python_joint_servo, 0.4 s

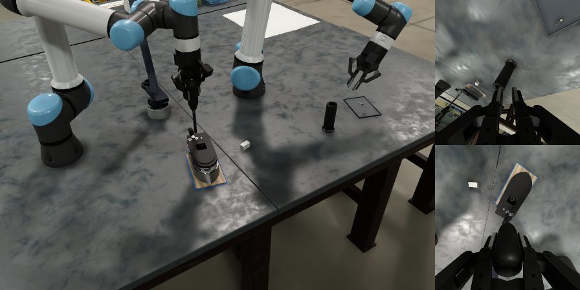R joints 43 2 100 102 90 27, 337 15 265, 0 -1 -100, 26 -96 1, 35. L joints -52 10 104 85 71 -110, 481 609 173, -3 -56 -83, 79 49 -36, 16. Camera 1306 -400 865, -70 36 -62, 49 87 -5
right.servo_j([0.744, 0.039, 1.741, 1.774, 1.576, 0.479])
right.gripper.move(0.035)
left.servo_j([-0.901, 0.174, 1.822, 1.492, 1.242, -1.912])
left.gripper.move(0.016)

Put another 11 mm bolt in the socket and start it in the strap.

right.servo_j([0.745, 0.039, 1.738, 1.771, 1.577, 0.480])
right.gripper.move(0.000)
left.servo_j([-0.999, 0.267, 1.890, 1.777, 1.231, -2.299])
left.gripper.move(0.000)
